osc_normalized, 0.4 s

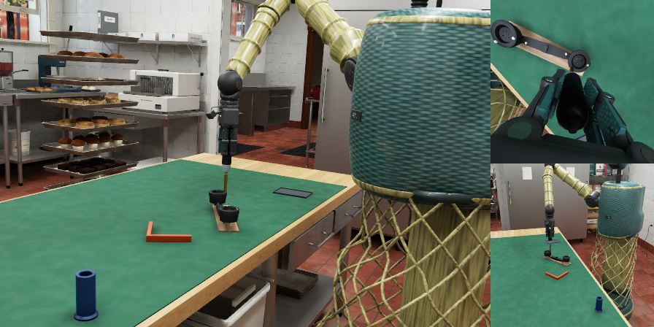R 478 -435 229, 0 -2 -100, 8 -100 2, 32. Base. Camera 775 1249 523, -21 -96 -20, -98 20 5

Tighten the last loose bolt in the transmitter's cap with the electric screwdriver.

[0.002, 0.001, 0.000, 0.000, 0.000, 0.000, 0.60, 0.000, 0.000, 0.000]
